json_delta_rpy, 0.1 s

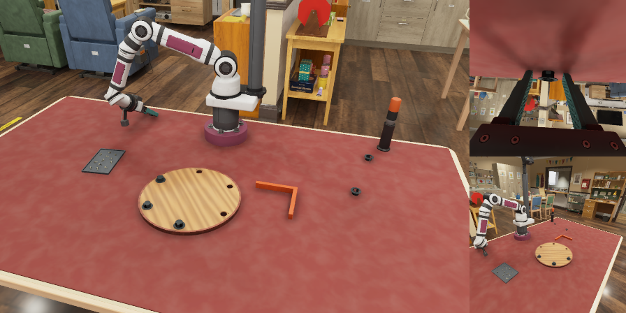R -73 -364 15, -78 14 -62, -17 -98 0, 48. Camera 1225 368 724, -81 -22 -54, -27 96 1

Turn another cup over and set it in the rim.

{"arm": {"grip": 0.56}}
